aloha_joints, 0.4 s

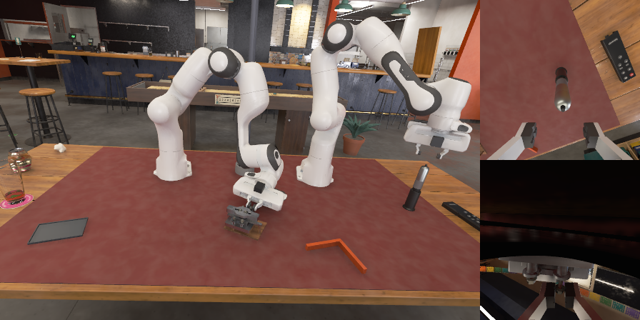R joints 80 38 -11 125 -77 73 -25, 397 6 63, 87 -43 -23, 42 90 -11, 11. L joints -52 -18 -6 150 -3 48 94, 273 708 257, -1 0 -100, 50 87 0, 55. Camera 1167 -93 597, -91 5 -41, 3 100 6
[-0.911, -0.317, -0.111, 2.621, -0.052, 0.836, 1.638, 0.68, 1.393, 0.669, -0.189, 2.180, -1.337, 1.276, -0.435, 0.13]

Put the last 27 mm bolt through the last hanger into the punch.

[-0.911, -0.317, -0.110, 2.622, -0.053, 0.836, 1.639, 0.68, 1.413, 0.679, -0.209, 2.180, -1.328, 1.263, -0.432, 0.08]
